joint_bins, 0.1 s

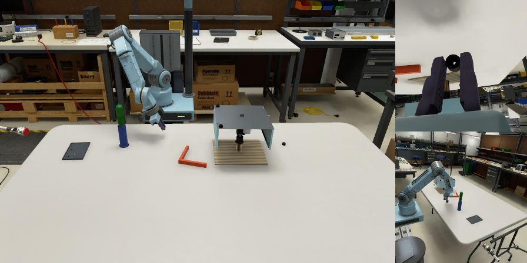R joints 41 40 45 124 -5 30 -100, 478 42 60, 3 47 -88, -100 6 0, 18. Torso joints 431. Base. Camera 1882 162 811, -87 4 -49, 4 100 1

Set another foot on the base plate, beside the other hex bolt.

106 117 116 122 114 140 137 0 128 128 128 128
